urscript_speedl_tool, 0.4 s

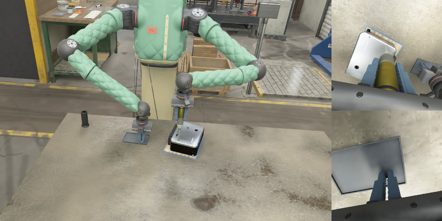R -86 1026 1374, 0 100 0, 99 0 -12, 6. L 123 803 1286, 0 100 0, -100 0 5, 33. Base. Camera 1041, 3 51 86, 100 -5 0

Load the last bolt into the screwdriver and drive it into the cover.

speedl(in_tool([0.007, -0.001, 0.000, 0.00, 0.00, 0.00]), a=5) # right
rq_move(255) # right
speedl(in_tool([-0.001, 0.000, -0.001, 0.00, 0.00, 0.00]), a=5) # left
rq_move(255) # left
set_base([0.000, 0.000, 0.000])
